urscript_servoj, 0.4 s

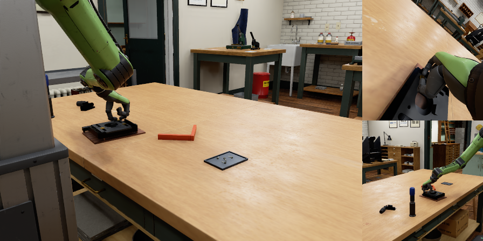R joints 6 36 76 -80 85, 417 -529 34, -1 2 -100, 3 -100 -2, 3, tips 18 34 106, 19 59 108, 7 44 68, -10 41 60. Torso joints 768. Base. Camera -646 20 389, 74 -61 -29, -64 -77 -1
servoj([0.0991, 0.6330, 1.3314, -1.4019, 1.4791])
rq_move(248)
set_thumb([0.018, 0.034, 0.106])
set_index([0.019, 0.059, 0.108])
set_middle([0.007, 0.044, 0.068])
set_ring([-0.010, 0.041, 0.060])
set_torso([0.768])
set_base([0.000, 0.000, 0.0000])

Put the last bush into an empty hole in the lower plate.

servoj([0.0985, 0.6325, 1.3329, -1.4028, 1.4794])
rq_move(242)
set_thumb([0.018, 0.032, 0.106])
set_index([0.019, 0.061, 0.108])
set_middle([0.007, 0.044, 0.069])
set_ring([-0.010, 0.041, 0.061])
set_base([0.000, 0.000, -0.0001])
